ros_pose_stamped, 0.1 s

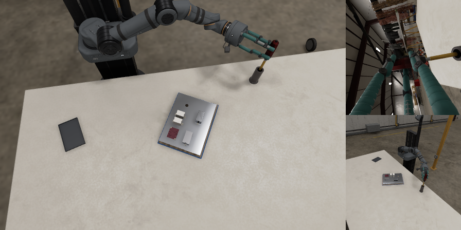R 373 776 242, 71 71 2, 37 -34 -87, 45. Base. Camera 935 288 1002, -40 4 -92, 14 99 -2
pose: {position: {x: 0.3732, y: 0.7763, z: 0.2420}, orientation: {x: -0.694, y: 0.092, z: -0.436, w: 0.566}}
gripper: {position: 0.0452}
base: {forward: 0.0000, left: 0.0000, turn_left: 0.000}

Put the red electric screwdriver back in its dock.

pose: {position: {x: 0.3731, y: 0.7764, z: 0.2196}, orientation: {x: -0.693, y: 0.092, z: -0.436, w: 0.567}}
gripper: {position: 0.0300}
base: {forward: 0.0000, left: 0.0001, turn_left: 0.000}
